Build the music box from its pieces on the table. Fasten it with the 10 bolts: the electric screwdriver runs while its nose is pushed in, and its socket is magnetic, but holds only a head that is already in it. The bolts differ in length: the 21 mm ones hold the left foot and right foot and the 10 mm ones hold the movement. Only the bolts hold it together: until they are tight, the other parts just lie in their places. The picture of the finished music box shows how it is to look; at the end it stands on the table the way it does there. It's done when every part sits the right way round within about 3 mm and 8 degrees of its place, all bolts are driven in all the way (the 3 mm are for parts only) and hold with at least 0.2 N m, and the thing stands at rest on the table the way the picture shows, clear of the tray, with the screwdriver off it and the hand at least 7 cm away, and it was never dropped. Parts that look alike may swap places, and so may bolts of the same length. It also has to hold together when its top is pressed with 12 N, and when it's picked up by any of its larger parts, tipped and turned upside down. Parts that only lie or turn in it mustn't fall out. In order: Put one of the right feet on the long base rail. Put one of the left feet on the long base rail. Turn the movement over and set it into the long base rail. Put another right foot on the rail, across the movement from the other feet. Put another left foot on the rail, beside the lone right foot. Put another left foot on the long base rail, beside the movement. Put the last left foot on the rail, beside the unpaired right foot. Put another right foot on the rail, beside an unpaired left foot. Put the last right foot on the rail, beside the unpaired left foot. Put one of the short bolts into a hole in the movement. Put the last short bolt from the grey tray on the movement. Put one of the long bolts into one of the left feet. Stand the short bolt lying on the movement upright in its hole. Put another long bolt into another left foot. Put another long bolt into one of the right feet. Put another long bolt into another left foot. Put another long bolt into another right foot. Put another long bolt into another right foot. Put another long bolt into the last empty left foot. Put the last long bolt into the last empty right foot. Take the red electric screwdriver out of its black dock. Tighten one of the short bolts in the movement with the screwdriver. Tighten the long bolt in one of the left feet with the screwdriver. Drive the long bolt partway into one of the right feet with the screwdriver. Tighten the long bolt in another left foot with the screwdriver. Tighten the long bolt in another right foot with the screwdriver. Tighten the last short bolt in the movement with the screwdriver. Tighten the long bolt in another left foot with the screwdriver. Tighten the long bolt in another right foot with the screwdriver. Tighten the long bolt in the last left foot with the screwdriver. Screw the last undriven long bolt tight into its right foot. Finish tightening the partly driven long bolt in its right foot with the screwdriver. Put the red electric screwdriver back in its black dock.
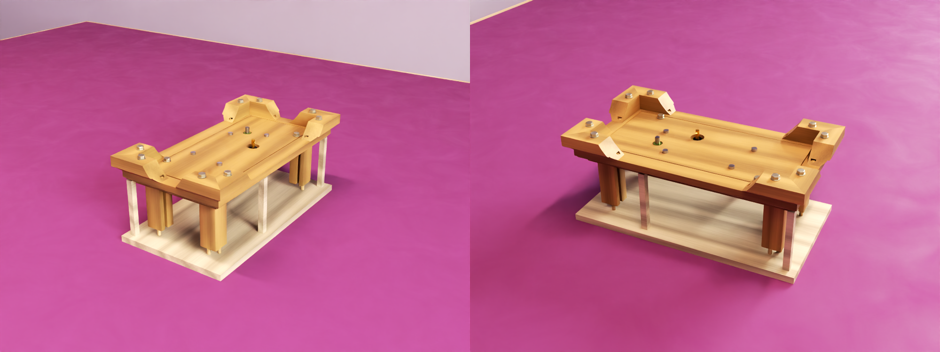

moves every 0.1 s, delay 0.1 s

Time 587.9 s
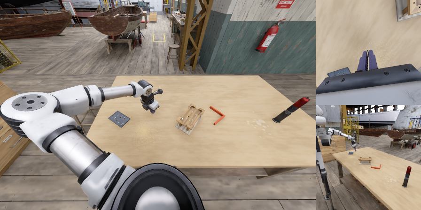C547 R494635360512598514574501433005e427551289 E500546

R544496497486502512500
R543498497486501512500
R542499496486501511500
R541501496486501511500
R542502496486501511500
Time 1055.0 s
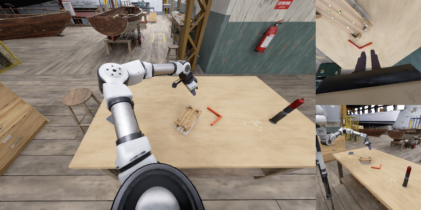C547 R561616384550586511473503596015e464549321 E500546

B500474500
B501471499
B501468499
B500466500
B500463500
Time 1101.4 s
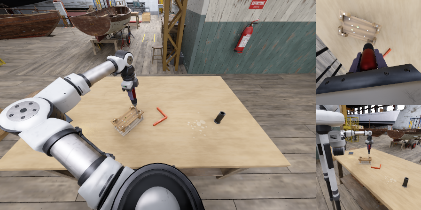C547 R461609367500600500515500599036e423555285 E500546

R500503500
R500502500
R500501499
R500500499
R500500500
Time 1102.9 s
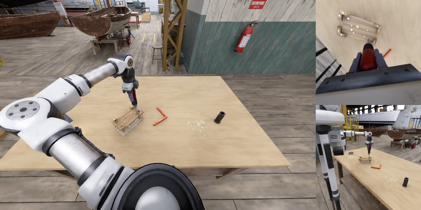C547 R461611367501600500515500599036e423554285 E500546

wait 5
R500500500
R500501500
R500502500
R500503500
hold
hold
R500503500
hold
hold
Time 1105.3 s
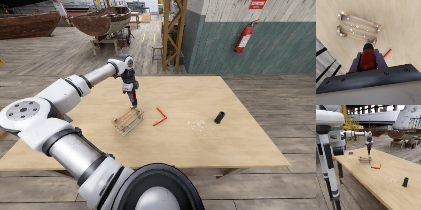C546 R461612367501600500515500599036e423554285 E500546

hold
hold
hold
hold
Re507478499
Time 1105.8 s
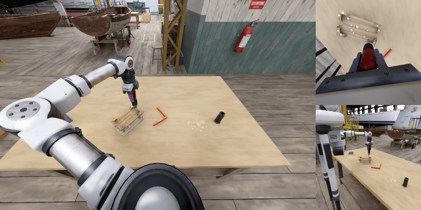C546 R461612367501600500515500599036e423554285 E500546

hold
hold
hold
hold
hold
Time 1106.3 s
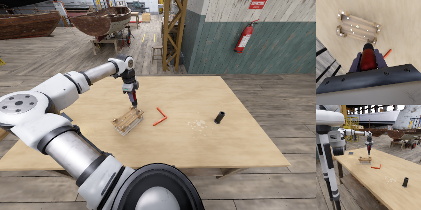C546 R462613367500600500515500599036e425549285 E500546

hold
hold
hold
hold
R500503500
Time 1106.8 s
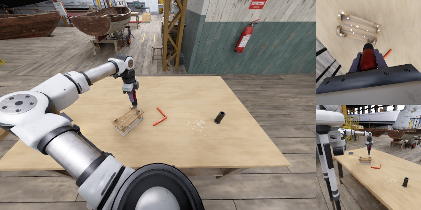C546 R462613367500600500515500599036e425549285 E500546

hold
R500504500
hold
hold
R500504500
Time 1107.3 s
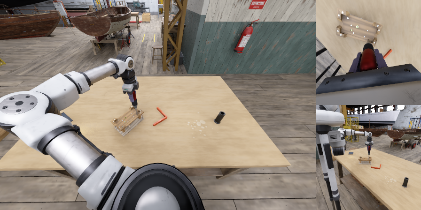C546 R462613367500600500515500599036e425549285 E500546

hold
hold
hold
R499504500
hold
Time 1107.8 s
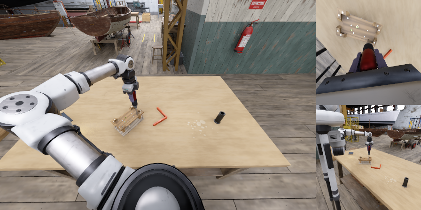C546 R462613367500600500515500599036e425549285 E500546

hold
hold
hold
R500503500e504491501
hold
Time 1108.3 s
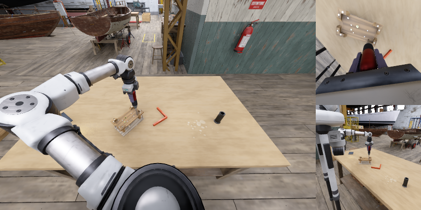C546 R461613367501600500514500599036e425549285 E500546

hold
R500504500
hold
hold
R500504500
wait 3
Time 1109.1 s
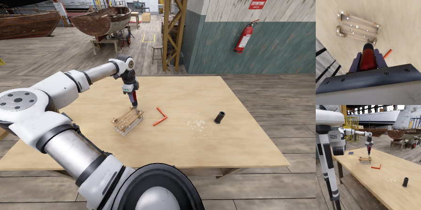C546 R462614367500600500515500599036e426547285 E500546

R499504500
hold
hold
Re503496501
hold
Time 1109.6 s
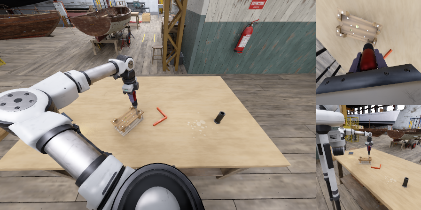C546 R461614367501600500515500599036e426547285 E500546

R500504500
hold
hold
hold
hold
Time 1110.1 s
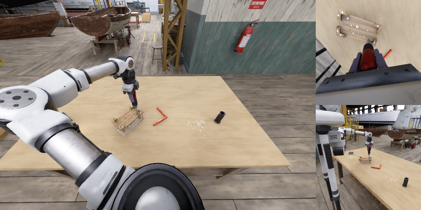C546 R462613367500600500515500599036e426545285 E500546

hold
hold
R499501500
R500498501
R502499503497500502500
R505501507495500505500
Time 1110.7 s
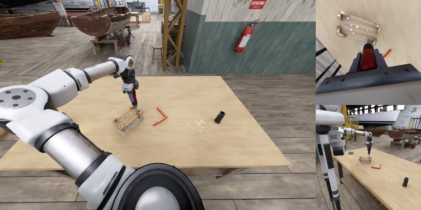C546 R462612367500600499515501599036e427545285 E500546

R507502509493500506500
R508502510493500506500
R508502509493500506500
R508503510493500506500
R508504510493500506500
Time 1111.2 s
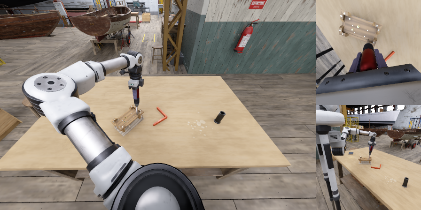C547 R466612372490599487514515598036e435544296 E500546

R508504510493500507500
R508504509493500506500
R507505509493500506500
R508505509493500506500
R507505509493500506500
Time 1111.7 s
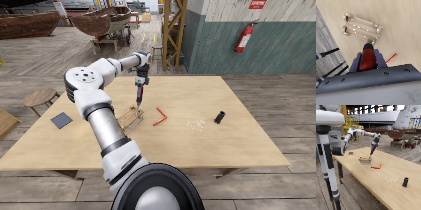C547 R471614378478593472511531595036e449548312 E500546

R506503507494500505500
R504498505496500503500
R502496502498500502500
hold
hold
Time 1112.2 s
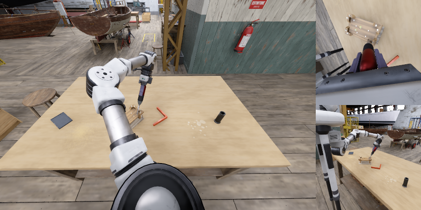C547 R472614380473590466509537592036e456550317 E500546

hold
Re502496500
hold
hold
hold
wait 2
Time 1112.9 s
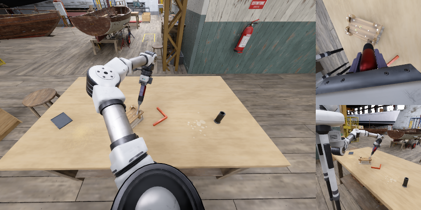C547 R472615380473590466509537592036e456549317 E500546

R500495500
R499486500502500498500
R499476498505500496500
R497467492508500493500
R496465487511500491500
R496470484512500490500e464488463
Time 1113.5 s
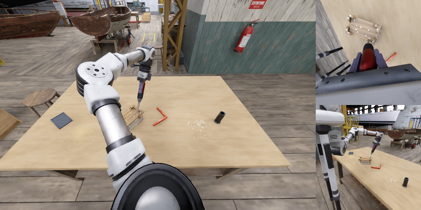C547 R472606379478594473511530595036e452543311 E500546

R496479482512500489500e458505464
R494490482512500489500e457514462
R493500483512500490500
R496510486508500493500
R499514492504500496500
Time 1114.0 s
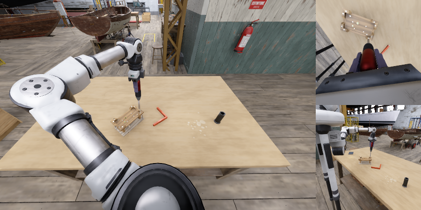C547 R469598370497600496515504599036e431544291 E500546

R501509497
hold
hold
hold
R500499500
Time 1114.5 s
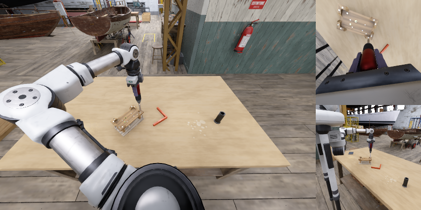C547 R469602368500600500515500599036e428546288 E500546

hold
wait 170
R498502500
R495506501
R495508501
R497506501
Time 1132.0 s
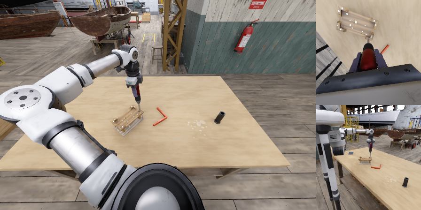C547 R468604368500600500515500599036e428547288 E500546

R499504500
R500503500
R500502500
R500501500
R500501500
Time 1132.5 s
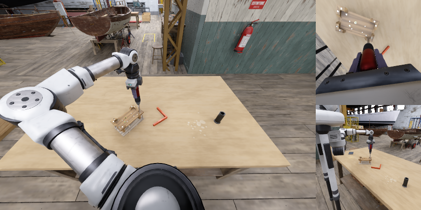C547 R467607368500600500515500599036e427548288 E500546

hold
R500501500
hold
hold
R500500500
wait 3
Re504489498
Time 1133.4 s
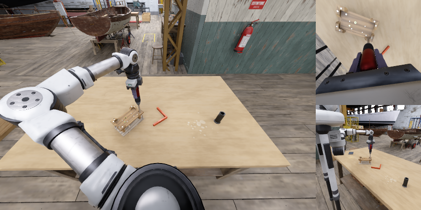C547 R467607369500600500515500599036e427548288 E500546

hold
hold
R500499500
hold
hold
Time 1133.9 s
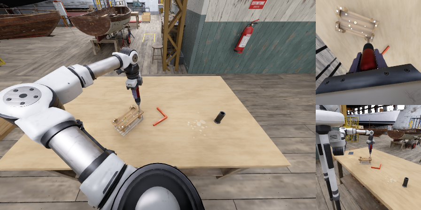C547 R467607368500600500515500599036e428545287 E500546

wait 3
R500499500
R500501500
R500503500
R500505500
hold
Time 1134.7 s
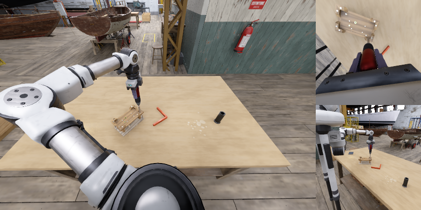C546 R467608369500600500515500599036e428546288 E500546

hold
hold
hold
hold
R500503500
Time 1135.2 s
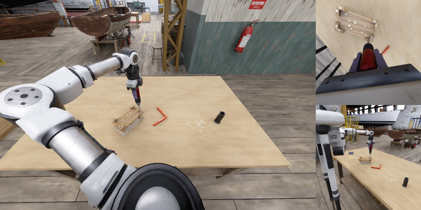C546 R467608369500600500515500599036e428546288 E500546

hold
R500504500
hold
hold
hold
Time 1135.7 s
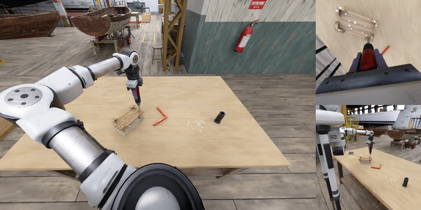C546 R467608369500600500515500599036e428546288 E500546

hold
hold
hold
hold
hold
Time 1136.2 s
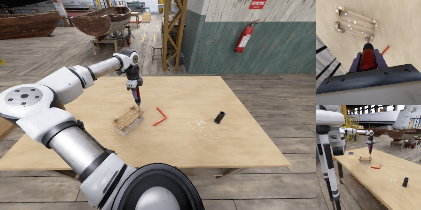C546 R467608369500600500515500599036e428546288 E500546

hold
hold
R500503500
Re505485498
hold
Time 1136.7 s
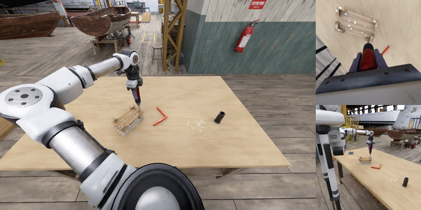C546 R467608369500600500515500599036e428546288 E500546

hold
hold
hold
hold
hold
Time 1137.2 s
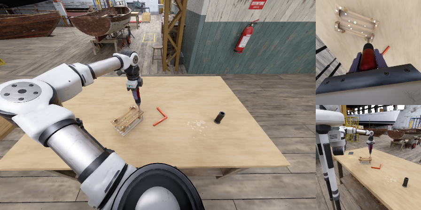C546 R467609369500600500515500599036e429543287 E500546

hold
hold
hold
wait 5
R500504500
hold
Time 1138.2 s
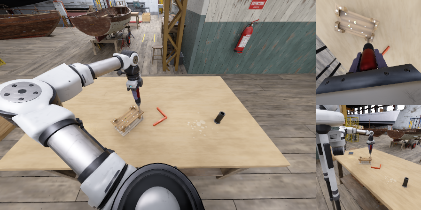C546 R467609369500600500515500599036e429543287 E500546

hold
R500504500
hold
R500504500
hold
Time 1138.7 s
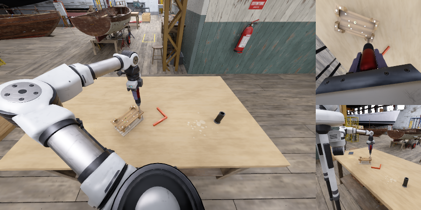C546 R467609369500600500515500599036e429543287 E500546

R500505500
hold
hold
hold
hold
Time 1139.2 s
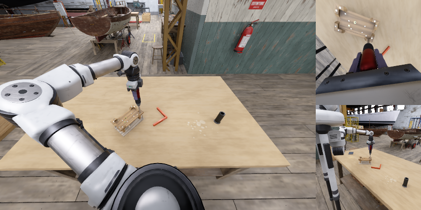C546 R467610369500600500515500599036e429543287 E500546

R500504500
R500505500
hold
hold
hold
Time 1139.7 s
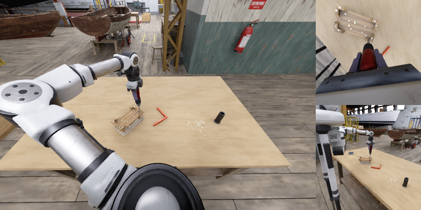C546 R467610369500600500515500599036e429543287 E500546

hold
R500505500
hold
hold
hold
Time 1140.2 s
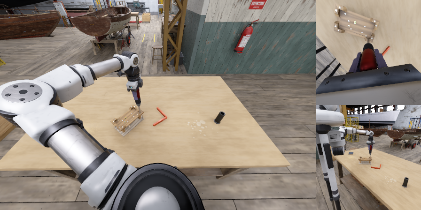C546 R467610369500600500515500599036e429543288 E500546

hold
hold
hold
hold
Re507486498
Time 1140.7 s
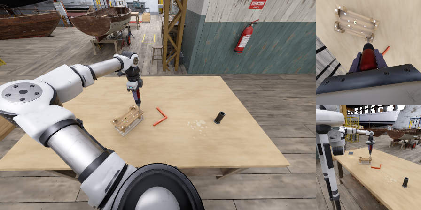C546 R467610369500600500515500599036e429543287 E500546

hold
hold
hold
hold
R500505500
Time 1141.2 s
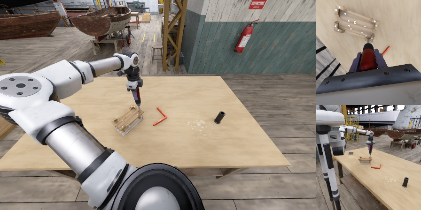C546 R467610369500600500515500599036e431539287 E500546

hold
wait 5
Re501498500
hold
hold
hold
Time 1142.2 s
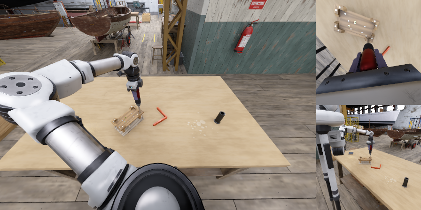C546 R467610369500600500515500599036e431538287 E500546

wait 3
R500504500
R500501500
R499498500
R497499496503500498500
R494501493505500496500
R492502491507500494500
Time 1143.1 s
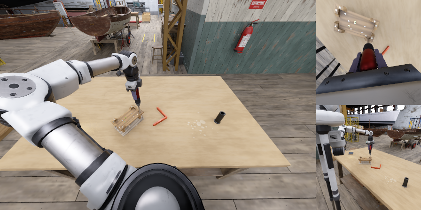C547 R466609367502600503515497599036e430538285 E500546

R491502490507500494500
R492503490507500494500
R492503490507500495500
R492503491507500494500
R491504491507500494500
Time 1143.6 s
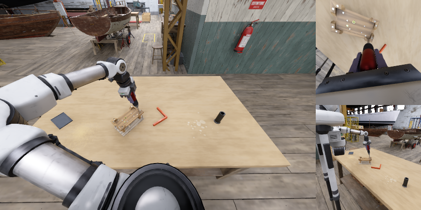C546 R462610362513598516514482597036e422541271 E500546

R492504491507500494500
R492505490507500494500
R492505491507500495500
R493505491507500495500
R494501494505500496500
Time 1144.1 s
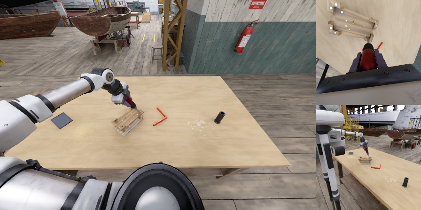C546 R457612356525592531511466593036e414549253 E500546

R496497496503500498500
R498496498501500499500
R500497499
hold
hold
Re505485499
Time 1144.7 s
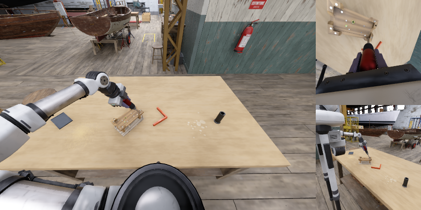C547 R456611355528590533510464593036e414551250 E500546

hold
hold
hold
hold
hold
R501493502499500501500
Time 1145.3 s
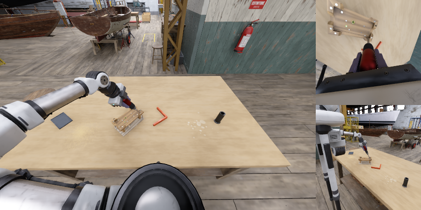C547 R456611355528590533510464593036e415547250 E500546

R503483506495500504500e503495516
R508477513491500507500e506495533
R513477521488500510500e512496551
R517481528486500512500e518499562
R519487530486500512500e523504567
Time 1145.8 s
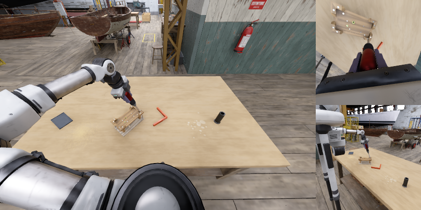C546 R459604361518596521513477596036e418545263 E500546

R517494528488500511500e525506560
R514502523491500509500
R509505515494500505500
R504503507
R501500501500500501500
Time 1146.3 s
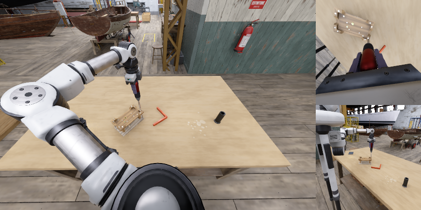C547 R467602373501600501515499599036e430546290 E500546

R500498499
hold
hold
hold
hold
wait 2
